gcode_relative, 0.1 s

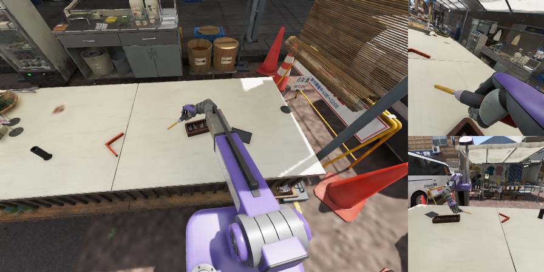R 752 229 874, -2 36 -93, 79 58 21, 12, tips 14 35 121, 21 65 123, 4 59 121, -12 59 120, -28 61 108. Base. Head -5 54. Camera 30 165 1653, 58 -5 -81, -9 -100 0

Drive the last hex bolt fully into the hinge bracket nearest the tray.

G91 G1 X6.2 Y-13.1 Z9.1 A-3.2 B-1.1 C1.9 S0.0
